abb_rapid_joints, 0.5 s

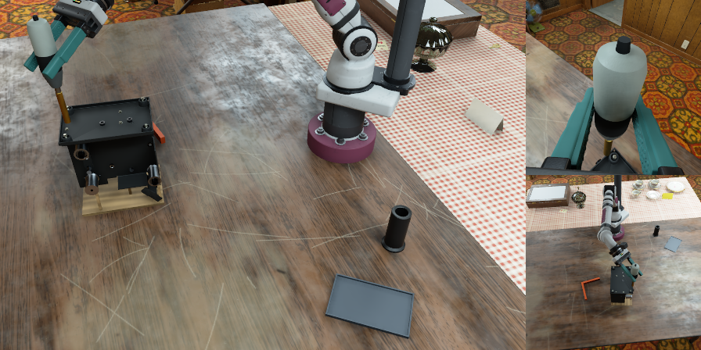R joints 55 34 72 52 53 81, 486 -408 362, 88 -10 -47, -12 -99 -1, 36. Camera 1024 250 795, -68 -31 -66, -42 91 1
MoveAbsJ [54.7,33.8,71.7,52.0,53.4,81.4], vmax, fine, tool0;
g_MoveTo 36.2;

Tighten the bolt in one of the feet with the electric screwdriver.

MoveAbsJ [54.3,36.4,71.5,55.5,48.8,80.8], vmax, fine, tool0;
g_MoveTo 0.0;
